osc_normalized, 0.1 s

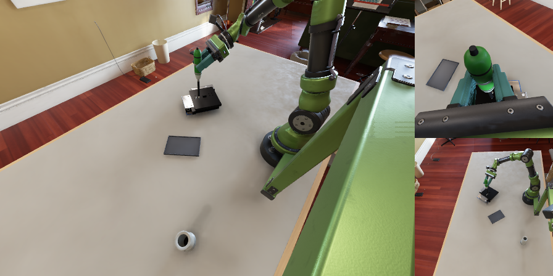R 444 13 228, 42 73 -54, 88 -48 3, 31. Camera 28 444 537, 38 -45 -81, -76 -65 0

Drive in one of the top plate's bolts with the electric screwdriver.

[-0.002, -0.002, -0.006, 0.000, 0.000, 0.000, 0.99]
